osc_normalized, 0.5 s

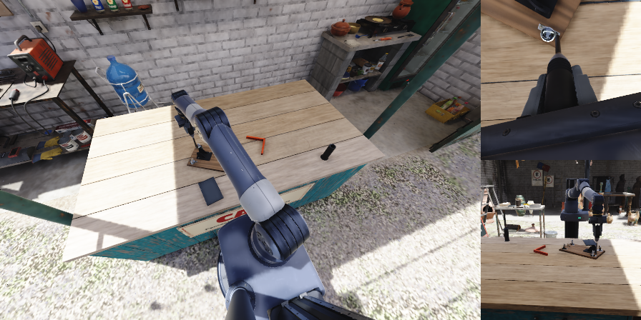R 744 200 935, 15 4 -99, -26 97 0, 32. Base. Camera 11 132 1604, 54 -18 -82, -31 -95 0

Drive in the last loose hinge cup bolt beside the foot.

[-0.002, -0.003, -0.027, 0.000, 0.000, 0.000, 1.00, 0.000, 0.000, 0.000]
